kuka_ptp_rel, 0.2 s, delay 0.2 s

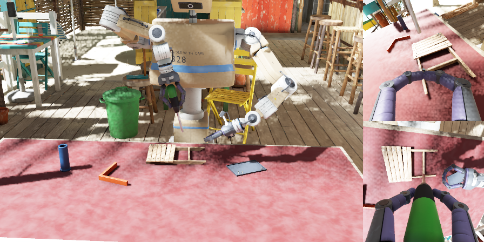R joints 118 15 -110 112 -54 16 101, 347 -63 267, 3 24 -97, 0 97 24, 28, tips 0 -22 145, 0 23 146. L joints 38 35 -56 84 -52 16 97, 366 67 105, -1 -88 -47, -95 16 -28, 0, tips 0 7 129, 0 -6 130. Torso joints 541. Base. Camera 1936 50 828, -93 -5 -37, -5 100 0

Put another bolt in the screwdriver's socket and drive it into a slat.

R: GRIP(13.1)
L: PTP_REL {A1 -1.28, A2 -4.32, A3 0.10, A4 -3.44, A5 1.23, A6 0.57, A7 1.55}
L: GRIP(0.5)
